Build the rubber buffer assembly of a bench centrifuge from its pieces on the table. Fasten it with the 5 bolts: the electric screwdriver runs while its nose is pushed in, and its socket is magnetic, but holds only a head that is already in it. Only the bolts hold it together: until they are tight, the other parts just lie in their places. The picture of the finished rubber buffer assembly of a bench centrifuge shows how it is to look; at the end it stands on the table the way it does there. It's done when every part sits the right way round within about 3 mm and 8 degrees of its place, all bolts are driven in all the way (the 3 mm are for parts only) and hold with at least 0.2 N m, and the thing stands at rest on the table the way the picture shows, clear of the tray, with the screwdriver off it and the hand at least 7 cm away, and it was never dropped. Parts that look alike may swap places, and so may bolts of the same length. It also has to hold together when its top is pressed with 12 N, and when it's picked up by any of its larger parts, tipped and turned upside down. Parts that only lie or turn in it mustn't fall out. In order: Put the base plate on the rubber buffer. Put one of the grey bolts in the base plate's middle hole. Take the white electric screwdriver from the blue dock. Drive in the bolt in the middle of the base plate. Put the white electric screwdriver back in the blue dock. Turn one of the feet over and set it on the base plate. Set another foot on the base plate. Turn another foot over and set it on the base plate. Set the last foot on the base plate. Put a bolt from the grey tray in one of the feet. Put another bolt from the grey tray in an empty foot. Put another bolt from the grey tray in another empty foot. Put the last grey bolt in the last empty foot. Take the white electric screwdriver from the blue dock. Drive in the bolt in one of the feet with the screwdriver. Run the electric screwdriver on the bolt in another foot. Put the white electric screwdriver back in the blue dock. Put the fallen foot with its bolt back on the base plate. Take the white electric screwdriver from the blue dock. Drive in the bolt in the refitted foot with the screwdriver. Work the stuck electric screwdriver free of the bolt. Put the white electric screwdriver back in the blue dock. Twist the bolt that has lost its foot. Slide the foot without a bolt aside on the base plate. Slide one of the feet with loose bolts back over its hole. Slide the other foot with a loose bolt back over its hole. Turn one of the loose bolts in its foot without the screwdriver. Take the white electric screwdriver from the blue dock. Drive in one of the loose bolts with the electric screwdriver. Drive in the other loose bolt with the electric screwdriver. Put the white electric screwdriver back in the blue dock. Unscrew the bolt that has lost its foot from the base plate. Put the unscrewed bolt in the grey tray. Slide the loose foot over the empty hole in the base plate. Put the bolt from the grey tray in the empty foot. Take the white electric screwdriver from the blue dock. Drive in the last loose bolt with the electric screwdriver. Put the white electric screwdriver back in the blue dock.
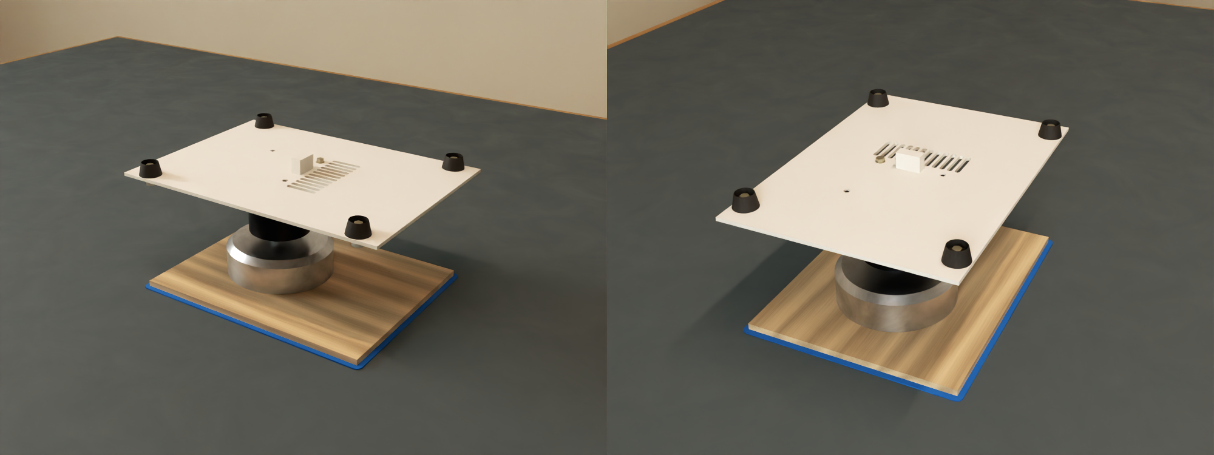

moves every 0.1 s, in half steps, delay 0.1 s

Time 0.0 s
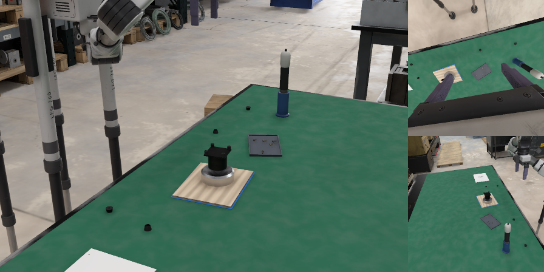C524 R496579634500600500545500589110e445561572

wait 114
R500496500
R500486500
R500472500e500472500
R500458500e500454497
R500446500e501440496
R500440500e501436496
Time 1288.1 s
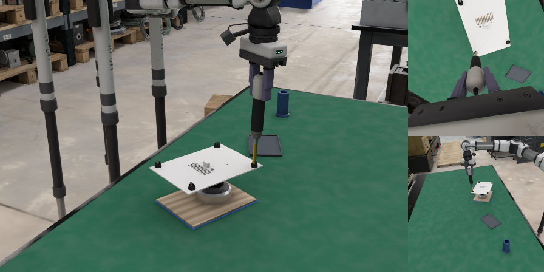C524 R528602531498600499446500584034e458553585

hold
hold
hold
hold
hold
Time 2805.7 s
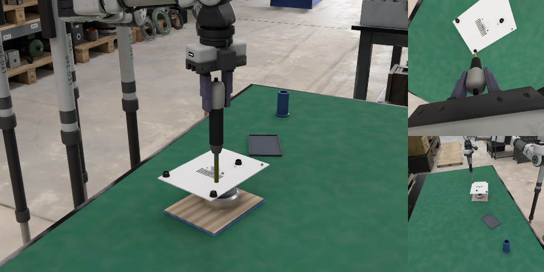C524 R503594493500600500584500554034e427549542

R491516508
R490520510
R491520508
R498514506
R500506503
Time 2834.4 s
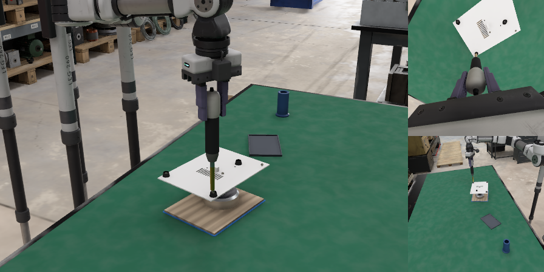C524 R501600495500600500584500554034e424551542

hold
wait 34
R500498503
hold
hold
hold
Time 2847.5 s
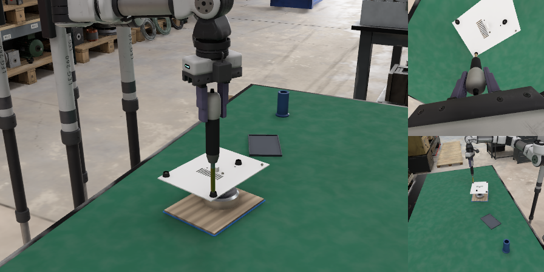C524 R501600495500600500584500554034e424552541

hold
hold
hold
hold
hold
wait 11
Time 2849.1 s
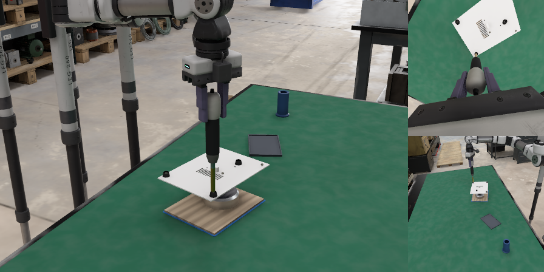C524 R501600495500600500584500554034e424552541

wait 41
R500500500
hold
hold
hold
R500502500
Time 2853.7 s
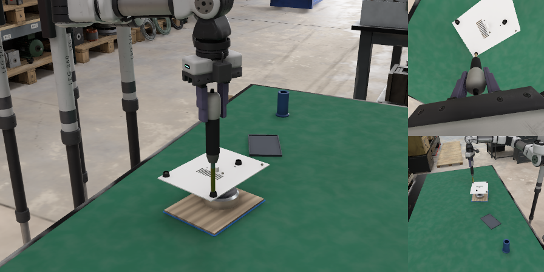C524 R501600495500600500584500554034e424552541

hold
hold
hold
hold
R500500500
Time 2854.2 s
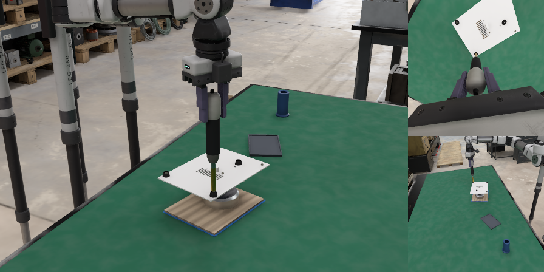C524 R501600495500600500584500554034e424552541

hold
hold
hold
hold
hold
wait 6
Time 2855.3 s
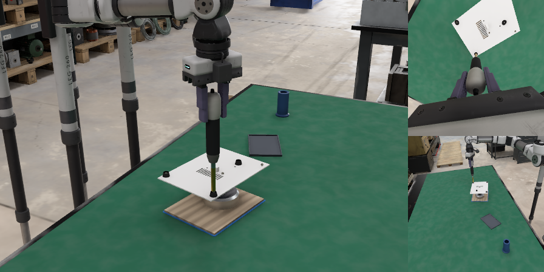C524 R501600495500600500584500554034e424552541

hold
hold
hold
hold
hold
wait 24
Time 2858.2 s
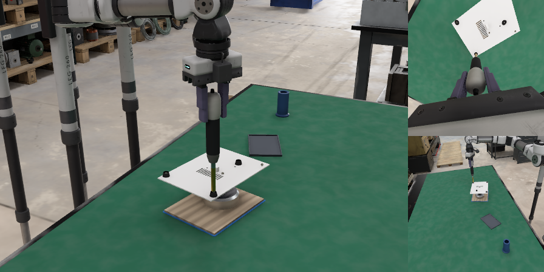C524 R501600495500600500584500554034e424552541

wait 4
R500496500
hold
hold
R500496500
hold
hold
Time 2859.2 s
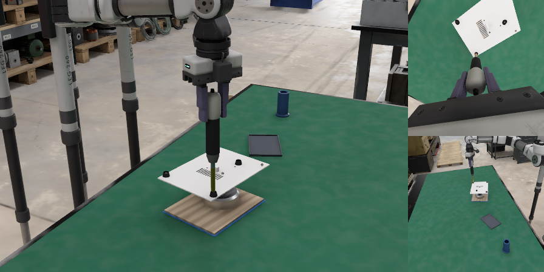C524 R501600495500600500584500554034e424552541

hold
hold
hold
hold
hold
hold
hold
hold
R500498503
R499498504
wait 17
R500496500
hold
hold
hold
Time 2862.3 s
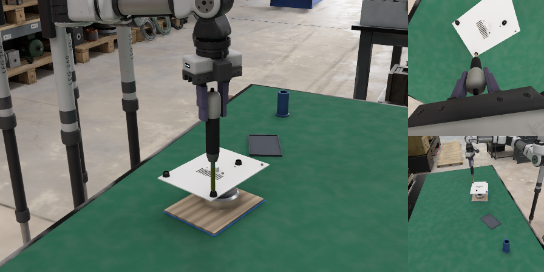C524 R502600496500600500584500554034e424551542

hold
hold
hold
hold
hold
hold
hold
hold
hold
hold
hold
hold
hold
hold
R502498501
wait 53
R500498500
R500500500
hold
R502500501
hold
hold
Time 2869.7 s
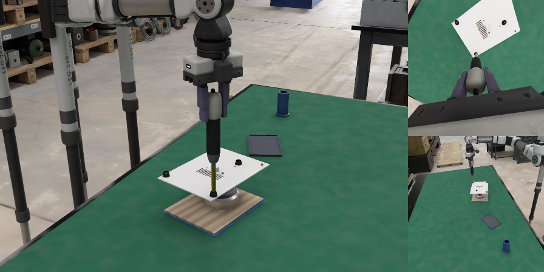C524 R502600496500600499584501554034e424552541

R499498502
hold
hold
hold
hold
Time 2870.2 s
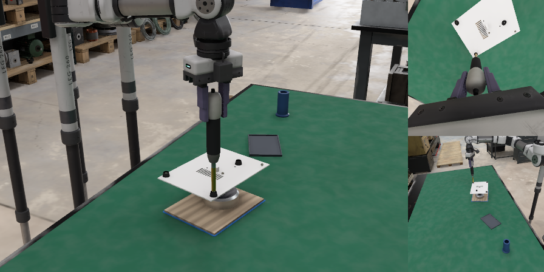C524 R502601496500600499584500554034e424552541

hold
R500498500
hold
hold
hold
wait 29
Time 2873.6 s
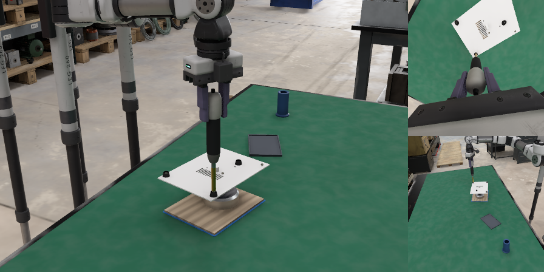C524 R502601496500600499584500554034e424552541

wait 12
R497498500
R498500499
hold
hold
hold
hold
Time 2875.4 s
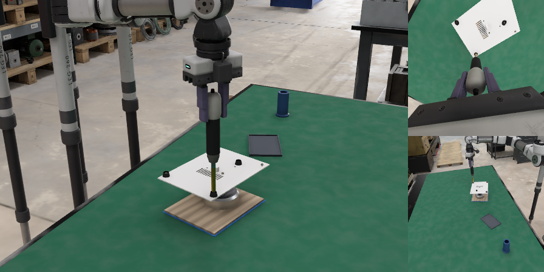C524 R502601496500600500584500554034e424552541

hold
hold
hold
hold
hold
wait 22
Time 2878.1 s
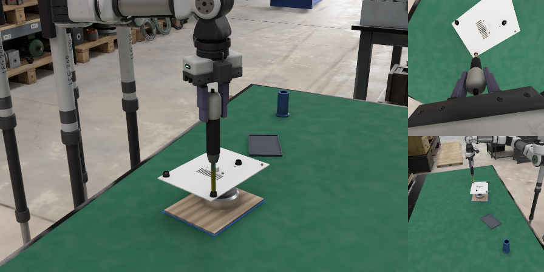C524 R502601496500600500584500554034e424552541

hold
hold
hold
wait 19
R500498497
hold
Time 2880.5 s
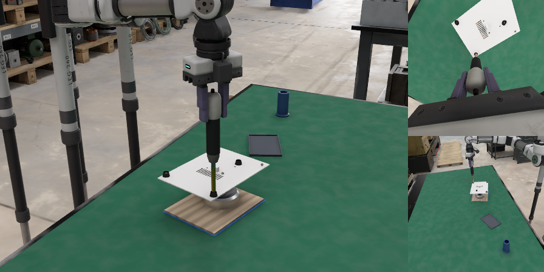C524 R502601495500600500584500554034e424552541

hold
hold
hold
R500496500
R501496498
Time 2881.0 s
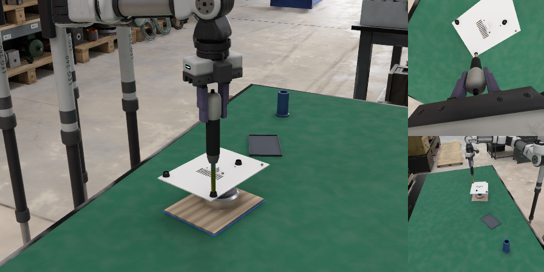C524 R502601495500600500584500554034e424552541

hold
hold
hold
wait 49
R500500500
hold
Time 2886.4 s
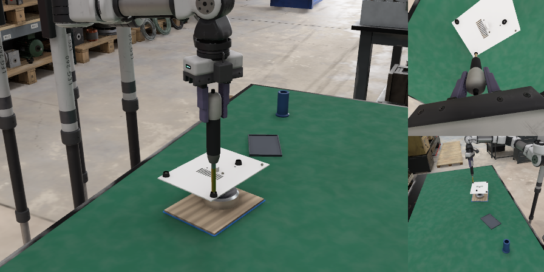C524 R502601495500600500584500554034e425552541

R502502501
hold
R499500502
hold
hold
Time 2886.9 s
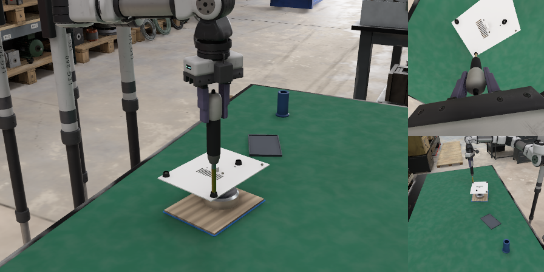C524 R502601495500600499584500554034e424552541

hold
hold
hold
hold
hold
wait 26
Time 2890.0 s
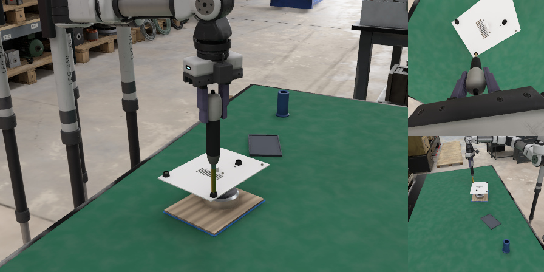C524 R502601495500600500584500554034e424552541

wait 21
R502500501
hold
R500504500
hold
R500506500
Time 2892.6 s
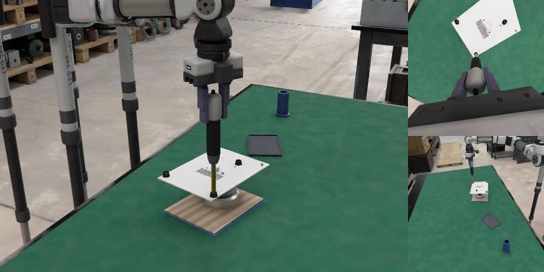C524 R502601495500600499584501554034e424552541

R500506500
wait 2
R500506500
hold
R498506499
hold
R501506498
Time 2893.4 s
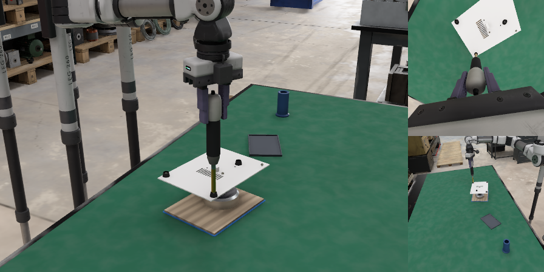C524 R502601495500600499584500554034e424552541

hold
hold
R500508500
R499508502
hold
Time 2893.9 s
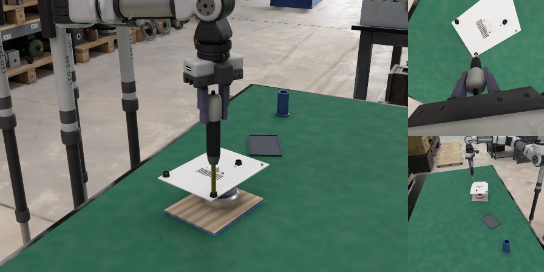C524 R502602495500600499584501554034e424552541

hold
R500508500
R498508499
hold
R501508498
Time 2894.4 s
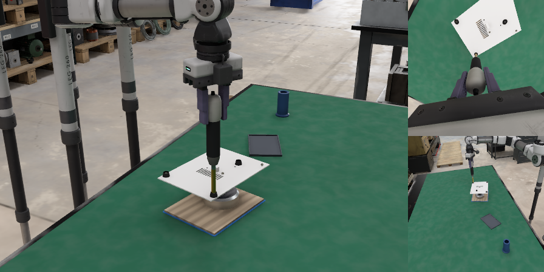C524 R502602495500600499584500554034e424552541

hold
hold
R500506500
hold
hold
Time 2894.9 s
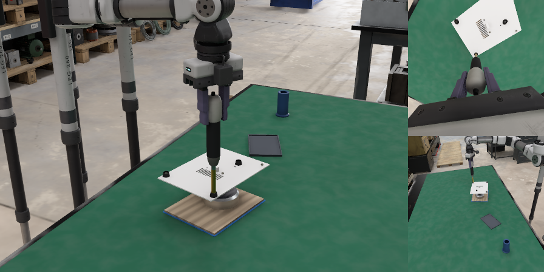C524 R502602495500600499584501554034e424552541

hold
R501508498
hold
hold
hold
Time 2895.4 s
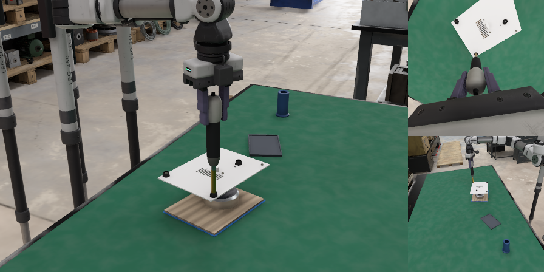C524 R502602495500600500584501554034e425553541

R500508500
hold
R498508499
hold
R500508497
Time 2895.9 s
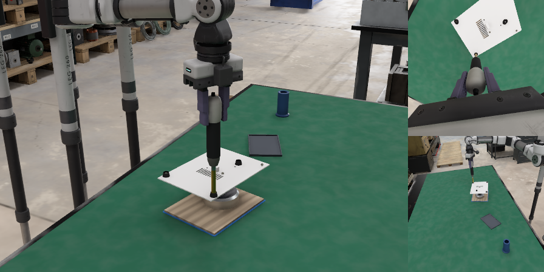C524 R502602495500600499584500554034e424553541

R501508498
hold
hold
R498508499
hold
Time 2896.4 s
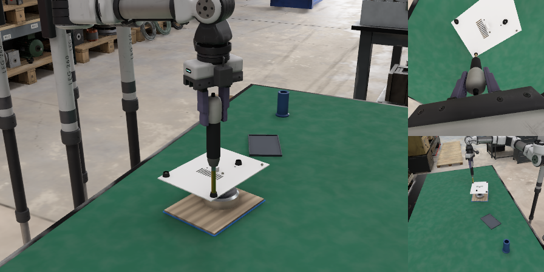C524 R502602495500600500584500554034e425553541

hold
hold
hold
R498508499
R498510499
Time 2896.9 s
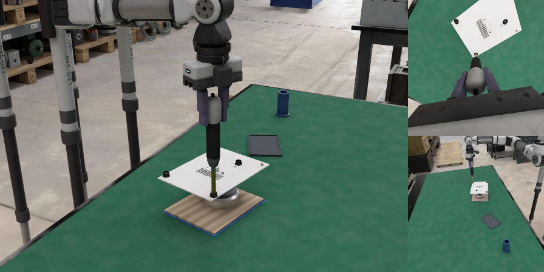C524 R502603495500600500584500554034e424553541

hold
hold
R500510500
hold
hold
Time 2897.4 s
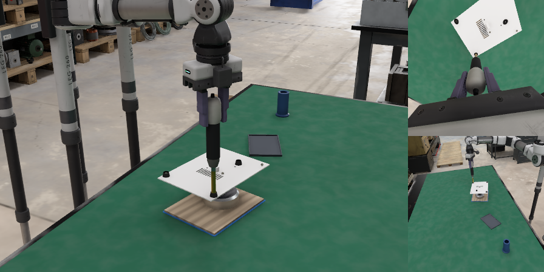C524 R502603495500600499584500554034e424553541

hold
hold
hold
hold
hold
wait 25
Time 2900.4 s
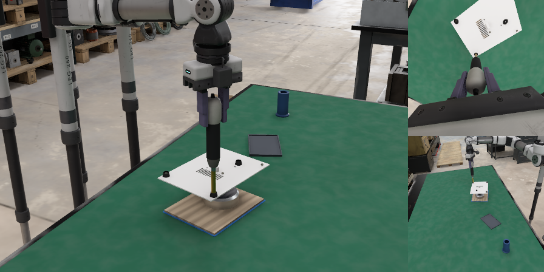C524 R502603495500600499584500554034e424553541

hold
hold
hold
hold
hold
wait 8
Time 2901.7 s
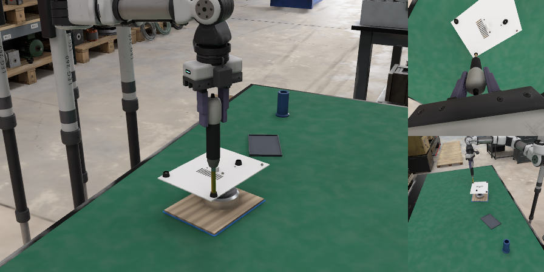C524 R502603495500600499584500554034e424553541

hold
hold
hold
hold
hold
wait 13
